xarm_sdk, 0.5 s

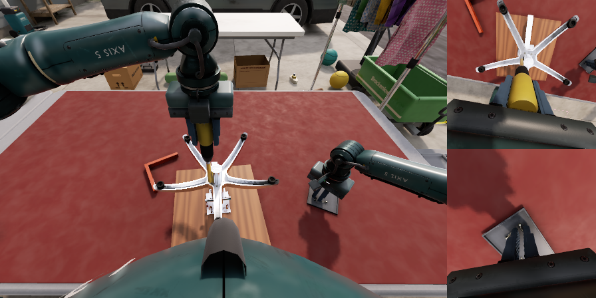R 438 -318 19, -1 0 -100, 71 70 0, 10. L 406 39 316, -1 -1 -100, -1 -100 1, 34. Base. Head 0 47. Camera 109 0 604, 68 0 -73, 0 -100 0
right.set_servo_cartesian([437.8, -318.5, 19.2, -179.8, -0.4, 134.6])
right.set_gripper_position(74)
left.set_servo_cartesian([406.1, 38.7, 316.1, 179.5, 0.3, -0.5])
left.set_gripper_position(266)
base.move(0.0, 0.0, 0.0)
head.move(0.1, 47.1)

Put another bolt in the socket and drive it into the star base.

right.set_servo_cartesian([438.2, -318.1, 14.1, -179.8, -0.4, 134.6])
right.set_gripper_position(76)
left.set_servo_cartesian([406.3, 38.8, 316.3, 179.6, 0.3, -0.5])
left.set_gripper_position(0)
base.move(0.0, 0.1, 0.0)
